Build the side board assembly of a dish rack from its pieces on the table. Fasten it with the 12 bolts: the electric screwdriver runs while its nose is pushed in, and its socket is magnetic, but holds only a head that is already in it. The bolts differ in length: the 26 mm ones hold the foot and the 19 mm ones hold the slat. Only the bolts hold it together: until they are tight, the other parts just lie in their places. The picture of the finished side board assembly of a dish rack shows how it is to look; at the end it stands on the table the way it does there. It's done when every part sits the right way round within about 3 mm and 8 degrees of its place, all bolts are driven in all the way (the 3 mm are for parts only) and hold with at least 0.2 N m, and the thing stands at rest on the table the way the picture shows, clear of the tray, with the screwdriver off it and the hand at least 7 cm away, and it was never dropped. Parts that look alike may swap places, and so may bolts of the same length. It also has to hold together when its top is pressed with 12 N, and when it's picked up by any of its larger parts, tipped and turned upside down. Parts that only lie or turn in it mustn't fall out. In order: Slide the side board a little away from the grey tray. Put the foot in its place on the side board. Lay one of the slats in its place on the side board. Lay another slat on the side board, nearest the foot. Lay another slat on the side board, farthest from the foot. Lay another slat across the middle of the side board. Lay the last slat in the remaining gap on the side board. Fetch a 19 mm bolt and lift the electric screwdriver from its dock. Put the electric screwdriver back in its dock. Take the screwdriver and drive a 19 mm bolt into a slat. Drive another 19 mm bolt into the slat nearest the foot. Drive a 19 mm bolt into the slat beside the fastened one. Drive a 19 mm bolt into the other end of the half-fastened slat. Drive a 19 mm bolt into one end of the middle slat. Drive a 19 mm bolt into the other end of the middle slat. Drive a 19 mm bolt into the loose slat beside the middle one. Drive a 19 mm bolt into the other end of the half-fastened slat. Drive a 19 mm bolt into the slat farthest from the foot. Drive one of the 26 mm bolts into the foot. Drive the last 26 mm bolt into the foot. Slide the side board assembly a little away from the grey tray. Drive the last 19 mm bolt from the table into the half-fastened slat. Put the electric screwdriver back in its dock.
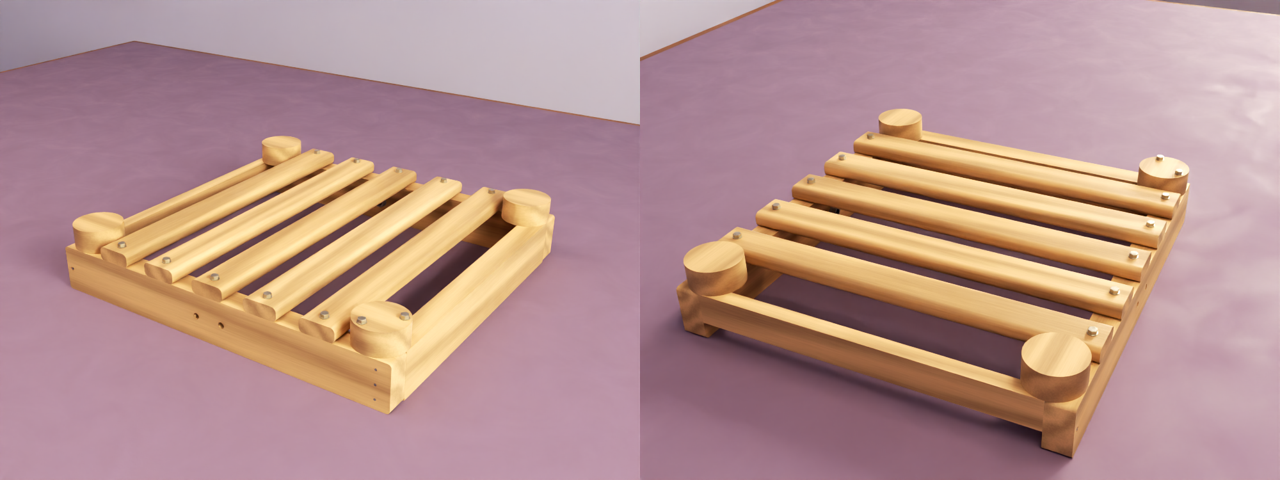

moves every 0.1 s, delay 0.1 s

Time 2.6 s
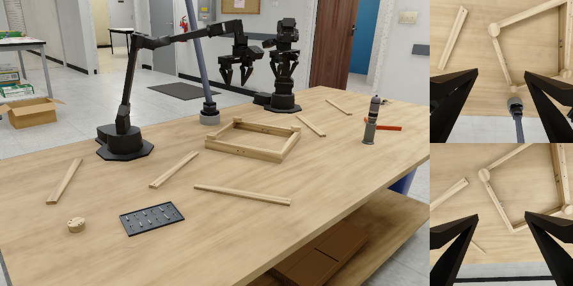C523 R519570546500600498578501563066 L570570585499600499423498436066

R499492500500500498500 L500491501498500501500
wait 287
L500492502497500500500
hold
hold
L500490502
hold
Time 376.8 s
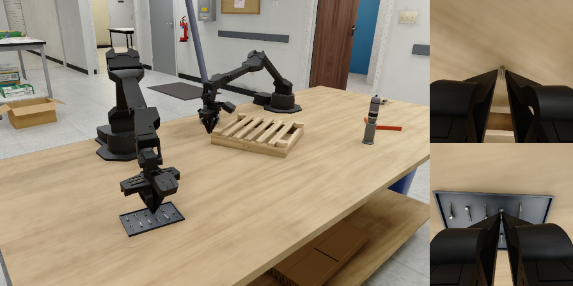C523 R459631435500600500582500557002 L494632592497600501545500589012

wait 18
L498490499499500502500
L496472497497500504500
L496456495495500505500
L497444494494500506500
L498435493493498507506
L500433492492497508500
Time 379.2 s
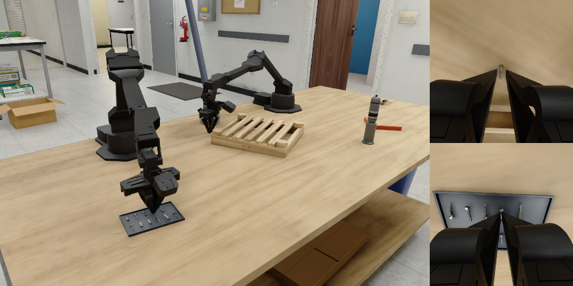C523 R459631435500600500582500557002 L494630593497600501545500589013

L504438493491494509511
L509443494490492510500
L513448494490489511509
L518449494489487512500
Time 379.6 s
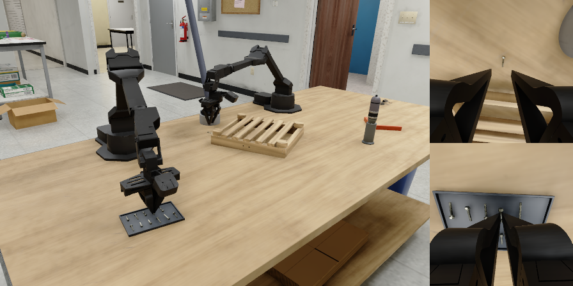C523 R459631435500600500582500557002 L496619592492600496540507591032

L522449494489485513509
L527447494488484515500
L531445494487482516510
L535443493486479517500
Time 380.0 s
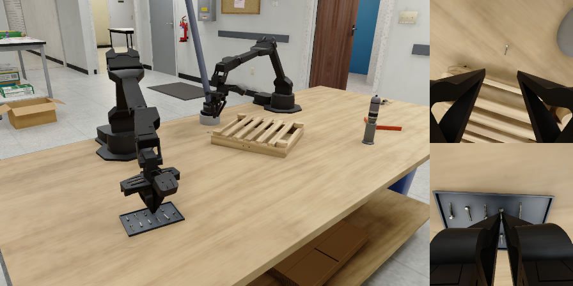C523 R459631435500600500582500557002 L503611591484598487524517596050

L539445492486477518506
L544450489486475519500
L548459486485473520500
L551469482484472522500
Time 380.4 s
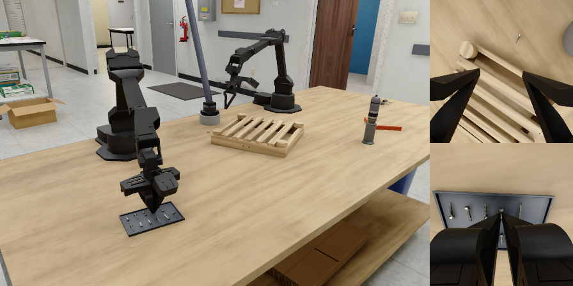C523 R459631435500600500582500557002 L515601588475592471495529596060

L554477479484471522500
L558482477483470523500
L562484477483469523505
L566484477482469523500
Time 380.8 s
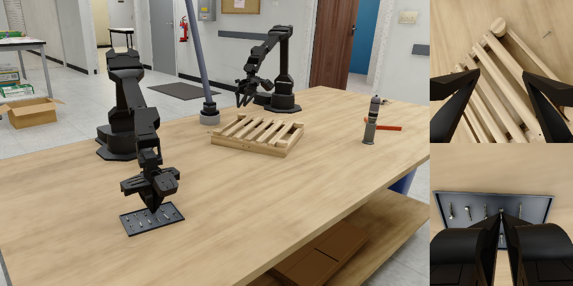C523 R459631435500600500582500557002 L532600581470581450458536584060

L569483479481470522500
L573482480480471521497
L568481483481474518500
L556480488484480514500
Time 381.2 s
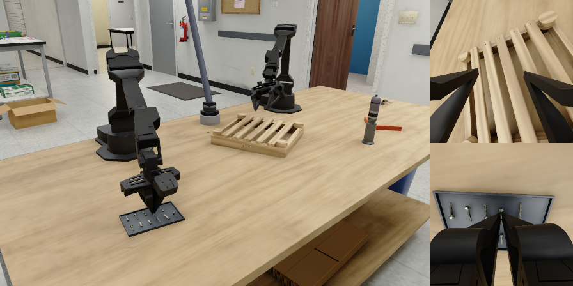C523 R459631435500600500582500557002 L554600575474565429426535558062

L542480492488486509500
L532480494490490506500
L528481494491491505500
L527482495491492506500
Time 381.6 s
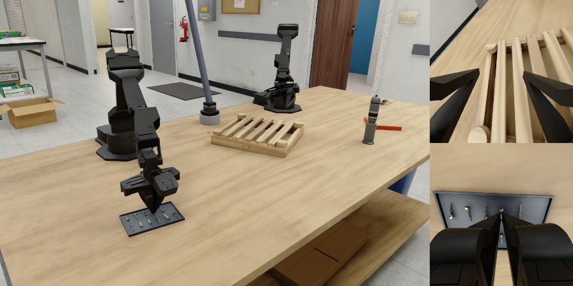C523 R459631435500600500582500557002 L568599572481556420415532542062

L528481495490492506500
L538479495488488508500
L552478495485484510500
L566482495483480511500
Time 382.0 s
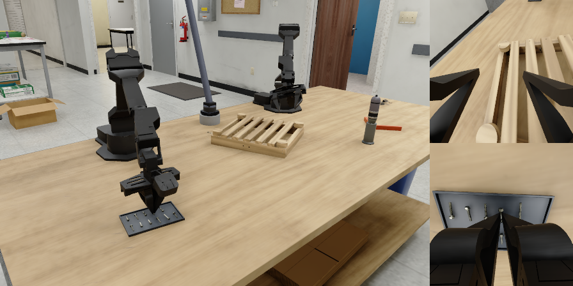C523 R459631435500600500582500557002 L577599571486550414409529531062

L575487496483478511500
L578487498483478510500
L577488500483478509500
L577492503484479508500
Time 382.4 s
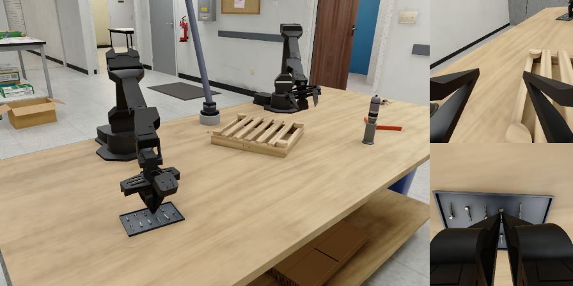C523 R459631435500600500582500557002 L600596570503534406402521505062

L577495505483479507500
L577498505483480506500
L576500505483481505500
L576503506483482505500
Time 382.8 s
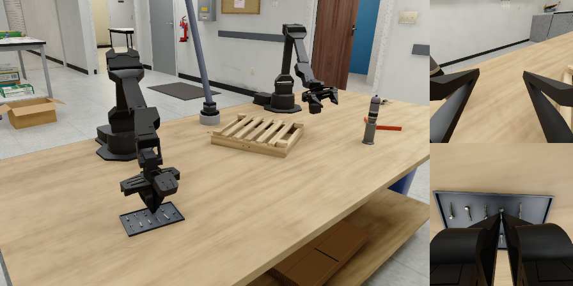C523 R459631435500600500582500557002 L623594572522518404403513480062

L575505507483482504500
L570504504483484503500
L562501499485487501500
L550499492488490501500
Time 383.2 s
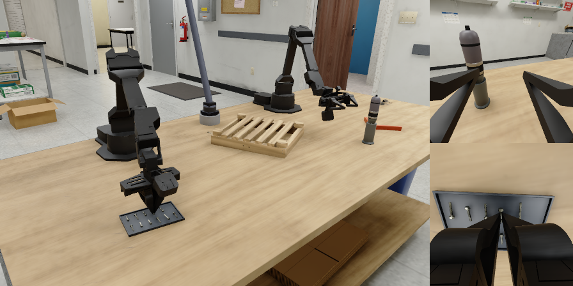C523 R459631435500600500582500557002 L645598575539504408408504461062

L538497486
L526495483495496500500
L517493484
L510493488
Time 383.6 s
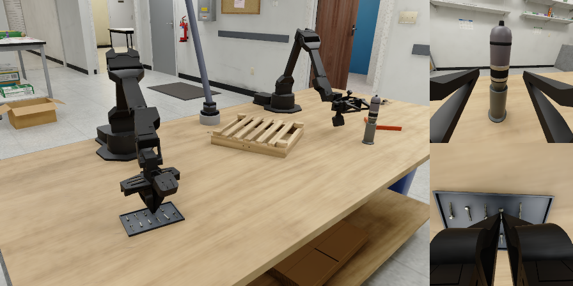C523 R459631435500600500582500557002 L656599572546498411411501454062

hold
hold
hold
hold
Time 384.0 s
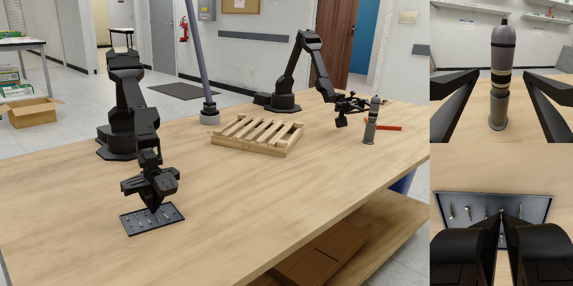C523 R459631435500600500582500557002 L657599570546498411411500454062

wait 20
L504494496
L506494493
L509494487
L511493482498500499500
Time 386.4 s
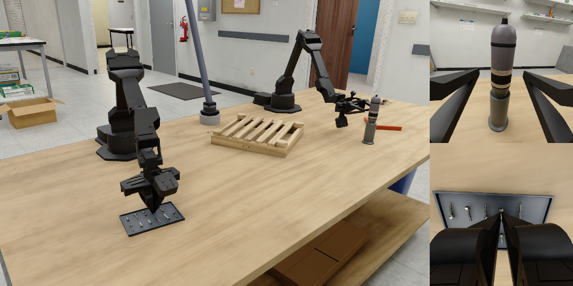C523 R459631435500600500582500557002 L658599569546498411411500454062

L512493480
L511493481498500499460
L509493485498500499460
L506493491498500499460
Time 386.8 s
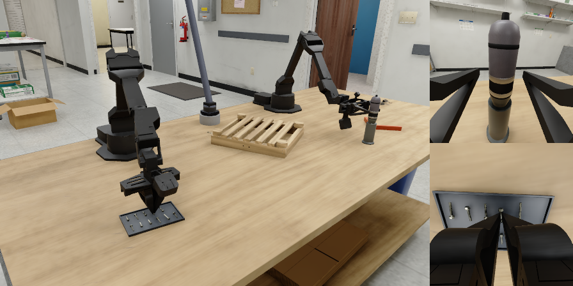C523 R459631435500600500582500557002 L661599564546498411411500454052

L504493495498500499460
L503493497498500499461
hold
hold
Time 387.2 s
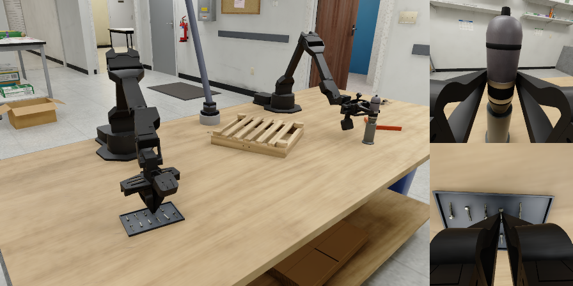C523 R459631435500600500582500557002 L661599562546498411411501454035

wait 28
R503491499499500499500 L503481497497499498500
R504475495496500498500 L503459497494499497500
R506463495495500497500 L502443498493500496500
R509455497495501495500 L501432499
R518451502496502493500 L501421500492500495500
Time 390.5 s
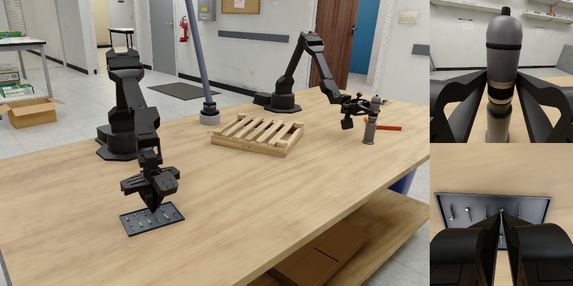C523 R459629435501600501582499557002 L661596562545499411411501455035

R530455511498505489500 L501419501
R542461522502507486500 L501421502
R553464531505509483500 L501422503
R558465539508510482500 L500422503
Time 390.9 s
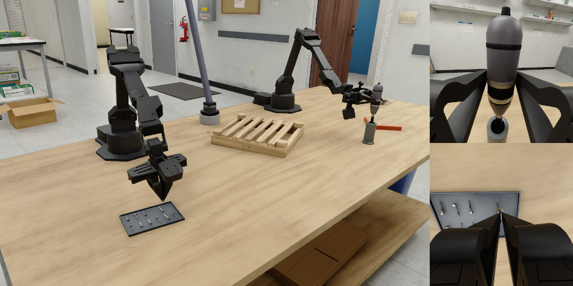C523 R469622441512599504585487550002 L661584562545499411411501455035

R561465544510510481500 L497422502492500496500
R562464547511510481500 L488422500491502497500
R561462549513509481500 L475424497488505499500
R560460551514509482500 L460424492485508500500
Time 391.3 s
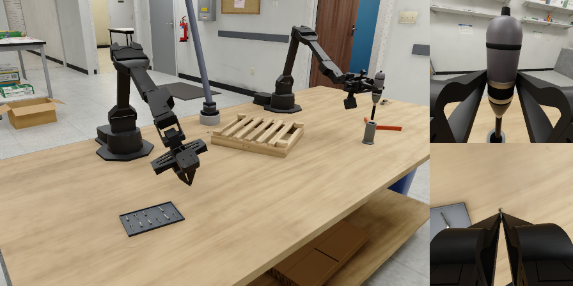C523 R487617455531594516587466536002 L659572561544498410410499456035

R559458551515508483500 L448424489483511501500
R557456552516508484500 L439423487481513502500
R556455552517508484500 L434421488481514503500
R554457552519508485500 L431420489480515504500
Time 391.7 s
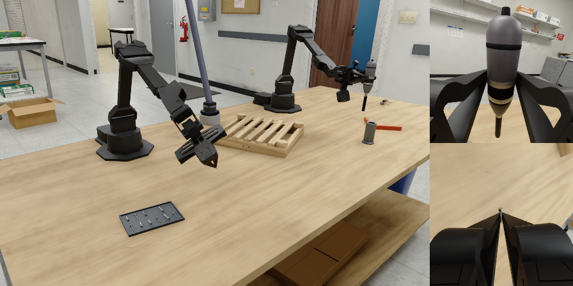C523 R504610470546583530583447519002 L643562556534490406406490467035

R554461552522508486500 L431418492480515504500
R554464553524508487500 L431418494480515505500
R553466555526508488500 L431419496481515505500
R552467556528508490500 L431422497482515506500
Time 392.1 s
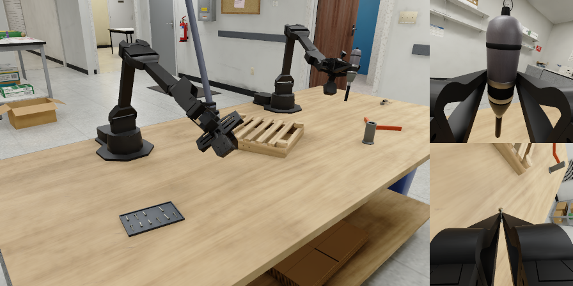C523 R521601485560567544576435496002 L623549550520481404403480484035

R552465556529507490500 L432428497483515508500
R552462553531506491500 L435434496485515508500
R551459551532506491500 L438439496487514509500
R550457549534505492500 L447447496489512507500
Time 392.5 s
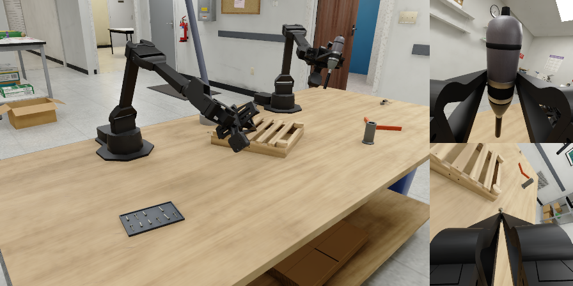C523 R537593502569544557569435467002 L604537546507472404404470502035

R549456548535504493500 L458456499490510506500
R547457547537503494500 L472466500
R546459545539502495500
R545460542541501496500 L492479502495502501500
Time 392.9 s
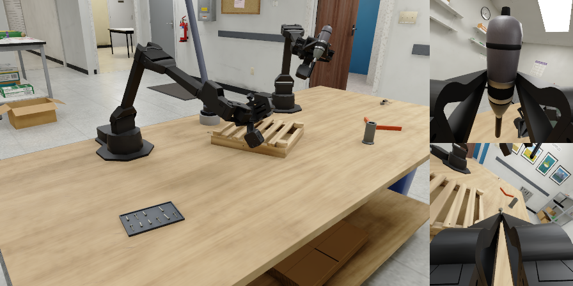C523 R553581518574512566563454438002 L593530545500467406407466512035

R544462538542500497500 L497482503
R542465533541500497500
R539468528539499497500
R533472521534499496500
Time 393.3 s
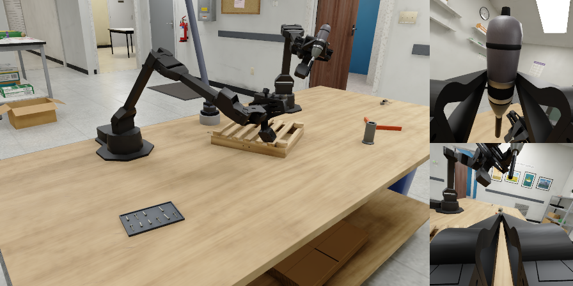C523 R565575527575486565562482424002 L593530545500466406407466512035

R525477515526499496500
R516481509517499497500
hold
R504486502
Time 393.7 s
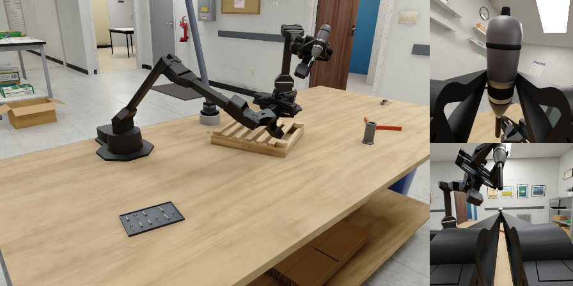C523 R571572531574471560563499422002 L593530545500466406407466512035

R502488500502500497500
hold
R500489501
hold
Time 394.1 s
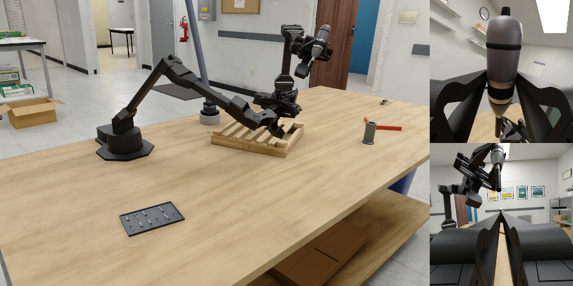C523 R572572531574470560563500422002 L593530545500466406407466512035

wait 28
R499479503499501497500 L498485502498500499500
R500463508496503497500 L496487500500500496500
R506456514493507501500 L492490496504499491500
R513457521489511507500 L488494492508499486500
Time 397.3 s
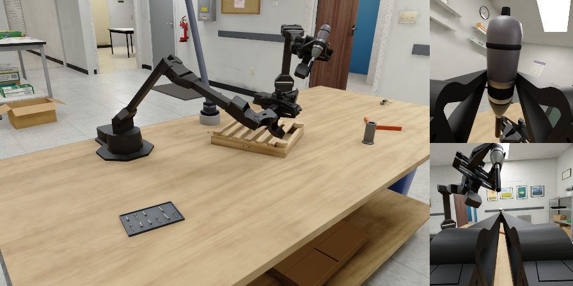C523 R573572531576472559561501421002 L592530544499469405406467511035

R518470525487515513500 L484498489512499481500
R521492525486518518500 L481502487514500477500
R518504521487517518500 L481503489514500477500
R512504516490514514500 L483504492511501481500
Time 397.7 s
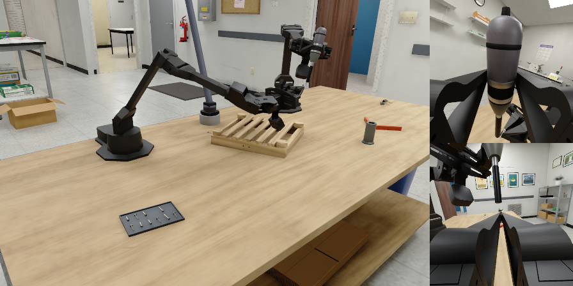C523 R580573538588494548548500412002 L588535540495485401401486507035

R504495510493510508500 L487504496507501487500
R499484506 L491505499503501493500
L494502501
L497499502
